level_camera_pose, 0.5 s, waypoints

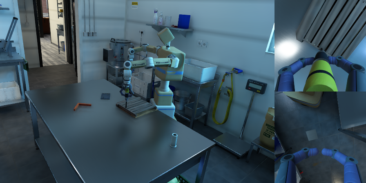R -45 804 2687, 1 100 -1, -93 0 -36, 6, tips 0 -12 130, 0 11 131. L -49 744 1726, 1 99 14, 97 2 -24, 24, tips 0 22 130, 0 -18 129. Base. Camera 894, 3 37 93, 100 -7 0
R489701922501600499407500464006t500500500i500500500 L488686681501599514597502476024t500500500i500500500 B500500500

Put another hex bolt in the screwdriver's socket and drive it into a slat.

R489701922500600499407500464006 L488687682501599514597503476008t500481489i500528480
